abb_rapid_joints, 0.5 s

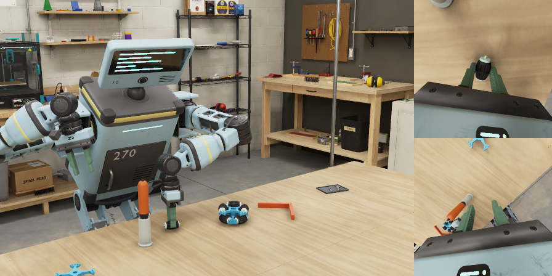R joints 101 75 -39 127 -76 106 97, 392 -337 272, 16 15 -97, -67 -71 -23, 39. L joints 119 8 -106 107 -102 74 -9, 406 -30 25, 9 -3 -100, -93 34 -10, 32. Torso joints 362. Base. Camera 1826 -922 707, -78 58 -22, 60 80 -1
T_ROB_R: MoveAbsJ [101.3,74.8,-39.2,127.1,-75.7,105.6,96.7], vmax, fine, tool0;
T_ROB_R: g_MoveTo 38.6;
T_ROB_L: MoveAbsJ [118.8,8.5,-106.2,106.8,-102.3,73.8,-9.2], vmax, fine, tool0;
T_ROB_L: g_MoveTo 31.7;
Set_torso [362.1];
Set_base [0.0,0.0,0.0];

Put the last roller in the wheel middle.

T_ROB_R: MoveAbsJ [101.7,74.7,-39.0,127.0,-75.6,105.9,96.8], vmax, fine, tool0;
T_ROB_L: MoveAbsJ [120.5,9.2,-112.1,119.8,-127.1,73.6,10.3], vmax, fine, tool0;
T_ROB_L: g_MoveTo 0.0;
Set_torso [360.0];
